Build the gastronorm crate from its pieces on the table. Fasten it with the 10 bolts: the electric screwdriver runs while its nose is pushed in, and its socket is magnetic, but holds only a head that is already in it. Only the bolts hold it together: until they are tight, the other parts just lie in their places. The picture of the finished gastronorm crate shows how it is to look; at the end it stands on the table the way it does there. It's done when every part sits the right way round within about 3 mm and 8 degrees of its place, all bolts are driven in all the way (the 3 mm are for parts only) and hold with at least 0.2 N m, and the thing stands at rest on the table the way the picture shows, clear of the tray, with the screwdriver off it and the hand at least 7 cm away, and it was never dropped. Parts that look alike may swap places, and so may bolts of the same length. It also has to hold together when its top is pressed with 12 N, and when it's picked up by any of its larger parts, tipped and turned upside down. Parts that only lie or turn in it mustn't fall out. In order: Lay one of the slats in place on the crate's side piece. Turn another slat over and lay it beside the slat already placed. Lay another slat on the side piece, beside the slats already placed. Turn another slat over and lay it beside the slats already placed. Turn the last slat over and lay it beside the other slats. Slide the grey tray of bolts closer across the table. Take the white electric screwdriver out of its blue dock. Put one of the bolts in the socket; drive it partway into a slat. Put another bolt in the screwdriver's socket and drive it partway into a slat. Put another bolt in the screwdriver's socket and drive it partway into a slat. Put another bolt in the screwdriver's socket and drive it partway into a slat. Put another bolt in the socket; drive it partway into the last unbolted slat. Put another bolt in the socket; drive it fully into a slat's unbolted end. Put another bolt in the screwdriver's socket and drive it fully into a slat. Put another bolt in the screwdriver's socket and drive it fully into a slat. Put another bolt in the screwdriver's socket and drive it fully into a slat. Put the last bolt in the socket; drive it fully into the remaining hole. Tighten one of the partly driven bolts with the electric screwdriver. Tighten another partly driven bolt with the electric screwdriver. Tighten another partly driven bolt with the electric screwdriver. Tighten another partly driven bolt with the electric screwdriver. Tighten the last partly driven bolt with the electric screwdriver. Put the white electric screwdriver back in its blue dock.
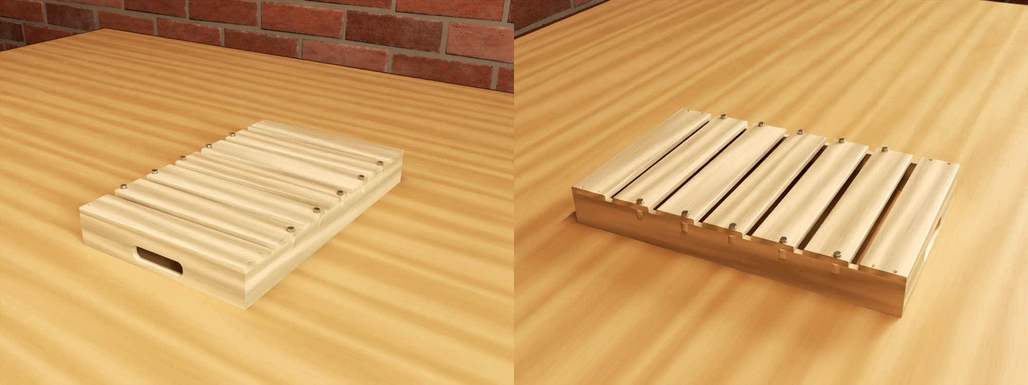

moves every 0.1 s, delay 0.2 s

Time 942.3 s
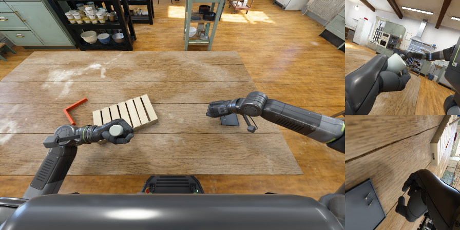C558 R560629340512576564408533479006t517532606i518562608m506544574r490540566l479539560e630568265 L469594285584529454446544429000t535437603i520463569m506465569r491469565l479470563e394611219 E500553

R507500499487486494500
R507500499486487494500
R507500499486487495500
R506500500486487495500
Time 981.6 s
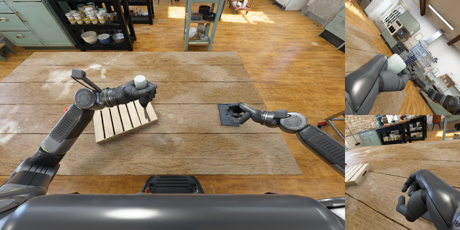C558 R565617321428569494485493599003t517534606i518560608m507543574r490540566l479539559e633573230 L483568309586495449449508414000t535437603i520463569m506465569r491469564l478470562e388604252 E500553

R509511508501497480500 L478518498502500497500
R510512510501497480500 L489515499
R510512511501498480500 L496512500
R510513512501498481500 L499507500500500500500
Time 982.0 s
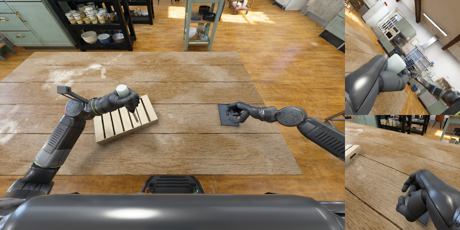C558 R570622323450586492479497598003t517534606i518560608m507543574r490540566l479539559e634570236 L471575308586491450451514414000t535437603i520463569m506465569r491469564l479470562e389607243 E500553

R511513512501498482500 L499505500
R510514511501498484500 L499503500
R507515509501499488500 Li500491487
R504513505501499493500 L500500500m499488491l499489485
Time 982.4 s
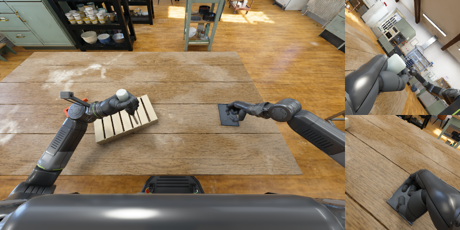C558 R573632327475596491475502597003t517534606i518560608m507543574r490540566l479539559e630580240 L469582306586490450451514414000t535437603i520463569m506465569r491469564l479470562e388612239 E500553

R502509502
R501504500500500498500
R500501500500500499500
R500499500
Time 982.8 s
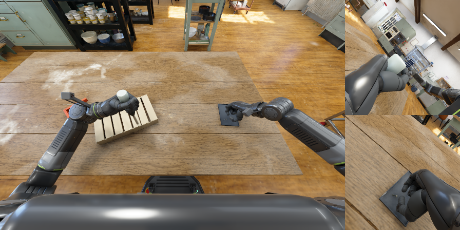C558 R576637329483598492474503597003t517534606i518560608m507543574r490540566l479539559e629584241 L469582306586490450451514414000t535437603i520463569m505465569r491469564l478470562e388612239 E500553

hold
Li501491487
hold
hold
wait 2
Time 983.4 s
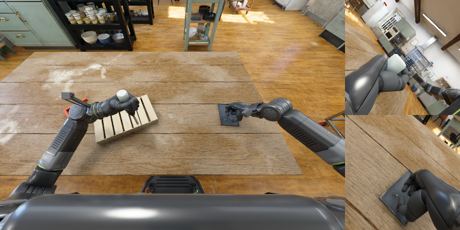C558 R576637329484598492474504597003t517534606i518560608m507543574r490540566l479539559e629584241 L469582306586490450451514414000t535437603i520463569m505465569r491469564l478470562e388612239 E500553

hold
Lm500489490
L500500500
L500502501
L500503501
L500503500
L500504500
L500504500
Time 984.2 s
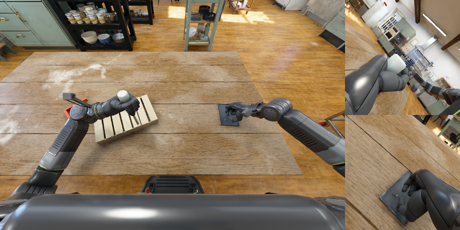C558 R576637329484598492474504597003t517534606i518560608m507543574r490540566l479539559e629584241 L469584306586490450451514414000t535437603i520463569m505465569r491469564l478470562e389613239 E500553

L500502500
L500501500
hold
L499500500
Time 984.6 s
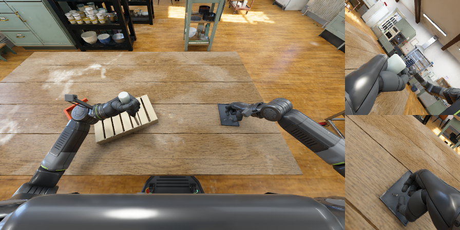C558 R576637329484598492474504597003t517534606i518560608m507543574r490540566l479539559e629584241 L469585306586490450451514414000t535437603i520463569m505465569r491469564l478470562e390613239 E500553

hold
hold
L500499500m500488491
hold
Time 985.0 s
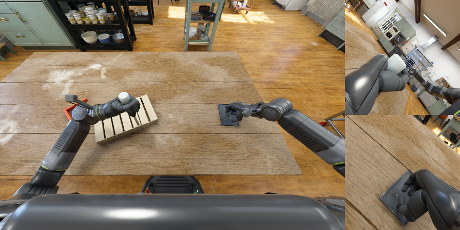C558 R576637329484598492474504597003t517534606i518560608m507543574r490540566l479539559e629584241 L469586306586490450451514414000t535437603i520463569m506465569r491469564l478470562e390613239 E500553

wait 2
L499500499
L499501499
L500501499
L499501499
L499501499
Ll500489485
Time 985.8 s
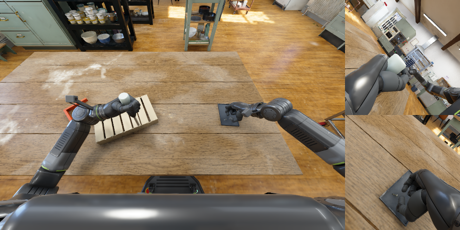C558 R576637329484598492474504597003t517534606i518560608m507543574r490540566l479539559e629584241 L469586306586490450451514414000t535437603i520463569m506465569r491469564l478470562e390614238 E500553

L501500500
hold
L501499502
L499499502
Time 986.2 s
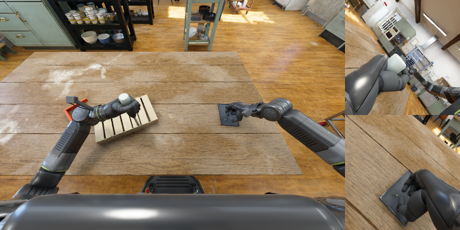C558 R576637329484598492474504597003t517534606i518560608m507543574r490540566l479539559e629584241 L469587306586491450451514414000t535437603i520463569m506465569r491469564l479470562e390614238 E500553

L498499501
L498500499
L499500498
L500499499r498488489
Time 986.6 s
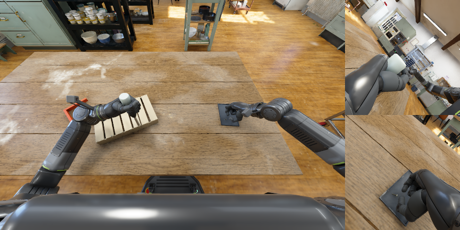C558 R576637329484598492474504597003t517534606i518560608m507543574r490540566l479539559e629584241 L469587306586490450451514414000t535437603i520463569m506465569r491469564l479470563e390614238 E500553

L501499500
Lm499489490
L499499500
hold
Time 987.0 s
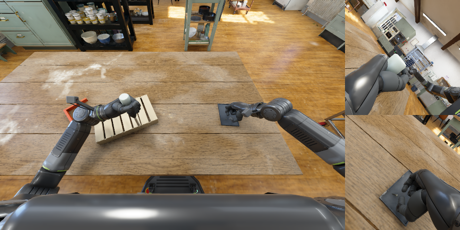C558 R577633330484598492475504597003t517534606i518560608m507543574r490540566l479539559e630580242 L471583308586491449451514414000t535437603i520463569m506465569r491469564l479470562e391610241 E500553

Ll499489485
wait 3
Lr499488490
Lm500489491
hold
hold
L500500500
hold
L500501500
L500502500
L501503500
L501504500
hold
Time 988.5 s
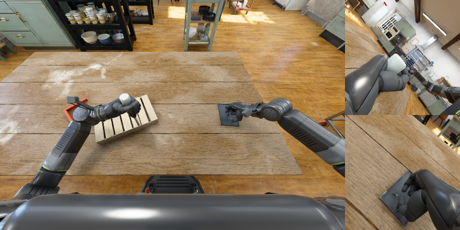C558 R577633330484598492475503597003t517534606i518560608m507543574r490540566l479539559e630580242 L471584308586491449451514414000t535437603i520463569m505465569r491469564l478470562e391610241 E500553

L500503500
hold
L500503501
L499503501
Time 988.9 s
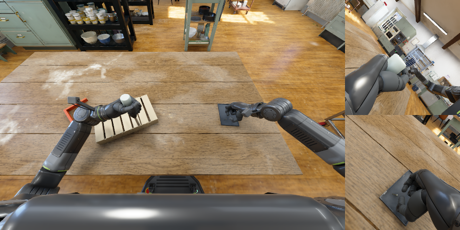C558 R577633330484598492475503597003t517534606i518560608m507543574r490540566l479539559e630580242 L471584308586492449451514414000t535437603i520463569m505465569r491469564l478470562e391610241 E500553

hold
hold
hold
hold
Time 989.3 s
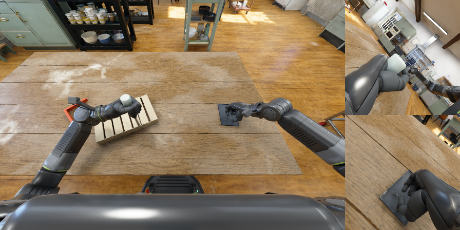C558 R577633330484598492475503597003t517534606i518560608m507543574r490540566l479539559e630580243 L471585308586492449451514414000t535437603i520463569m505465569r491469564l478470562e391610241 E500553

hold
hold
hold
hold
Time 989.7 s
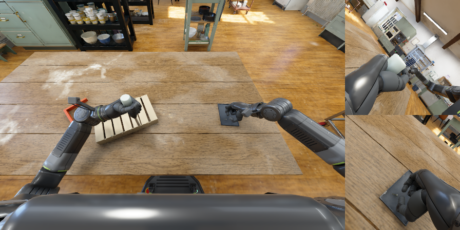C558 R577633330484598492475503597003t517534606i518560608m507543574r490540566l479539559e630580242 L471585308586492449451514414000t535437603i520463569m505465569r491469564l478470562e391610241 E500553

Lr498488490
hold
hold
hold
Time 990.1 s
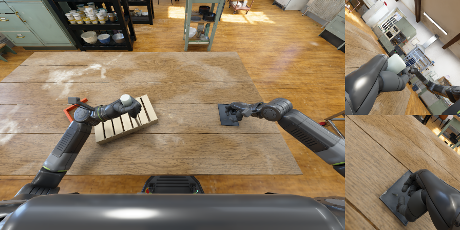C558 R577633330484598492475503597003t517534606i518560608m507543574r490540566l479539559e630580242 L471585308586492449451514414000t535437603i520463569m505465569r491469564l478470562e391610241 E500553

hold
hold
hold
hold
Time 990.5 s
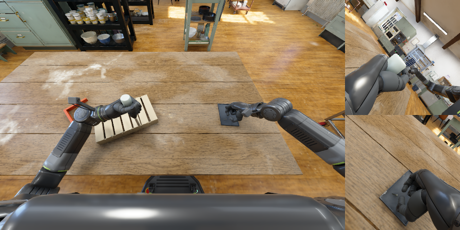C558 R577633330484598492475503597003t517534606i518560608m507543574r490540566l479539559e630580242 L471585308586492449451514414000t535437603i520463569m505465569r491469564l478470562e391610241 E500553

hold
Ll500489484
hold
Lr499488490
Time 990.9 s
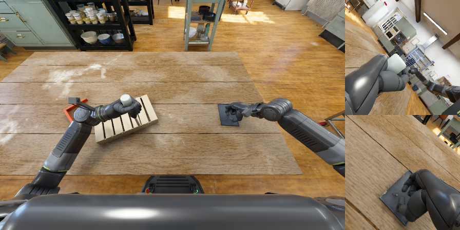C558 R577633330484598492475503597003t517534606i518560608m507543574r490540566l479539559e630580242 L471585308586492449451514414000t535437603i520463569m505465569r491469564l478470562e391610241 E500553

hold
hold
hold
hold
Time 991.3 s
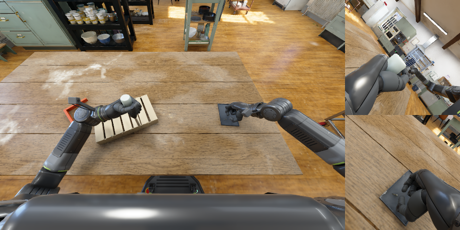C558 R577633330484598492475503597003t517534606i518560608m507543574r490540566l479539559e630580242 L471585308586492449451514414000t535437603i520463569m505465569r491469564l479470562e391610240 E500553

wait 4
Ll499489485
hold
hold
hold
L499502501
hold
hold
hold
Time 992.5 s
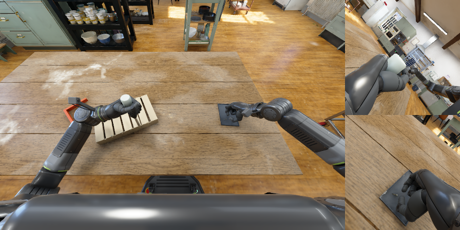C558 R577633330484598492475503597003t517534606i518560608m507543574r490540566l479539559e630580242 L471585308586492449451514414000t535437603i520463569m505465569r491469564l478470562e391610241 E500553

hold
hold
L499502500
hold
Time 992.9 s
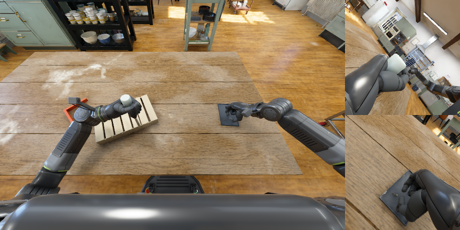C558 R577633330484598492475503597003t517534606i518560608m507543574r490540566l479539559e630580242 L471585308586492449451514414000t535437603i520463569m505465569r491469564l478470562e391610241 E500553

hold
Ll500489485
L499502501
L500503501
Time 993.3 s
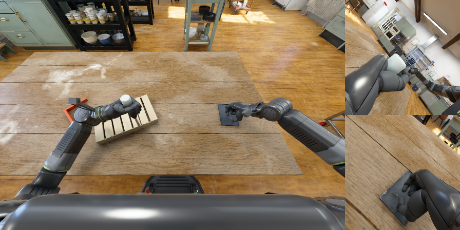C558 R577633330484598492475503597003t517534606i518560608m507543574r490540566l479539559e630580242 L471585308586492449451514414000t535437603i520463569m505465569r491469564l478470562e391610240 E500553

hold
hold
hold
L499502501
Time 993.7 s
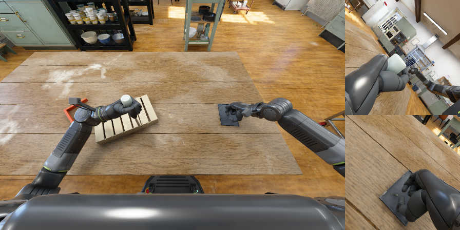C558 R577633330484598492475503597003t517534606i518560608m507543574r490540566l479539559e630580242 L471585308586492450451514414000t535437603i520463569m505465569r491469564l479470562e391611240 E500553

hold
Ll499489485
Lr498488489
hold
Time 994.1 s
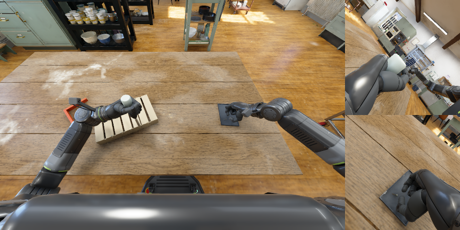C558 R577633330484598492475503597003t517534606i518560608m507543574r490540566l479539559e630580242 L471585308586492450451514414000t535437603i520463569m505465569r491469564l479470562e391611240 E500553

hold
Li501491487m500489490
hold
hold
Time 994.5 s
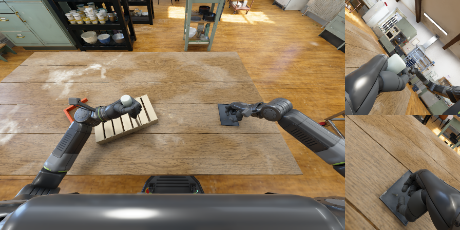C558 R577633330484598492475503597003t517534606i518560608m507543574r490540566l479539559e630580242 L471585308586492450451514414000t535437603i520463569m506465569r491469564l478470563e391611240 E500553

hold
hold
hold
hold
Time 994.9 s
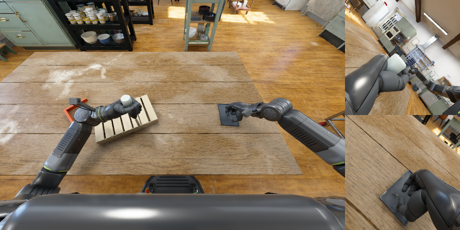C558 R577633330484598492475503597003t517534606i518560608m507543574r490540566l479539559e630580242 L471585308586492450451514414000t535437603i520463569m506465569r491469564l478470563e391611240 E500553

hold
hold
hold
hold
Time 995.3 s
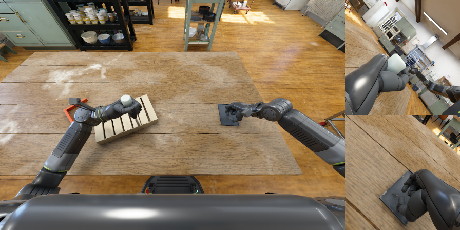C558 R577633330484598492475503597003t517534606i518560608m507543574r490540566l479539559e630580242 L471585308586492450451514414000t535437603i520463569m506465569r491469564l478470563e391611240 E500553

hold
hold
hold
hold
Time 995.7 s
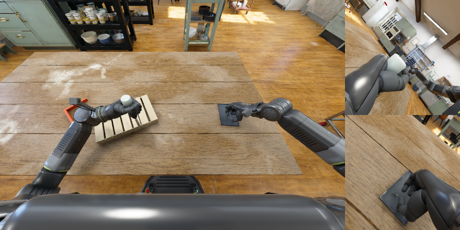C558 R577633330484598492475503597003t517534606i518560608m507543574r490540566l479539559e630580242 L471585308586492450451514414000t535437603i520463569m506465569r491469564l478470563e391611240 E500553

Ll499489484
Lm499489490
hold
L499502500500500499500r499488490
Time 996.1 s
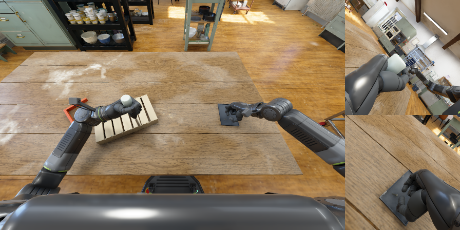C558 R577633330484598492475503597003t517534606i518560608m507543574r490540566l479539559e630580242 L471585308586492450451514414000t535437603i520463569m506465569r491469564l478470562e391611240 E500553

L500502498501500500500
L500501496503500500500
L501502493505500501500
L503503489507500502500
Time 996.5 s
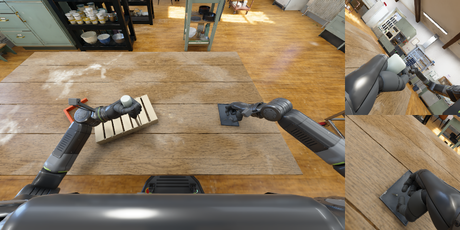C558 R577633330484598492475503597003t517534606i518560608m507543574r490540566l479539559e630580242 L471585307586494450451516414000t535437603i520463569m505465569r491469564l478470562e391611240 E500553

L505505485511501504500l500489484
L507508480514501505500
L507512477517500506500
L508514475518500506500
